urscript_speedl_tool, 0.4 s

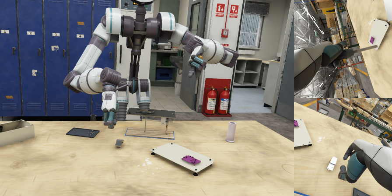R -136 444 1187, 12 99 0, -12 2 -99, 13, tips 24 35 133, 26 82 135, 9 54 93. L 319 156 1287, 63 41 -66, 70 6 71, 0, tips 85 -118 98, 31 -40 86, 8 -44 69. Base. Camera 532, 2 24 97, 100 -6 0

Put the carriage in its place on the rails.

speedl(in_tool([0.022, 0.028, 0.039, -0.02, 0.03, 0.16]), a=5) # right
rq_move(227) # right
set_thumb([0.000, 0.000, 0.000]) # right
set_index([0.000, 0.000, 0.000]) # right
set_middle([0.000, 0.000, 0.000]) # right
speedl(in_tool([-0.073, 0.082, 0.071, 0.00, 0.00, 0.00]), a=5) # left
rq_move(255) # left
set_thumb([0.000, 0.000, 0.000]) # left
set_index([0.000, 0.000, 0.000]) # left
set_middle([0.000, 0.000, 0.000]) # left
set_base([0.000, 0.000, 0.000])
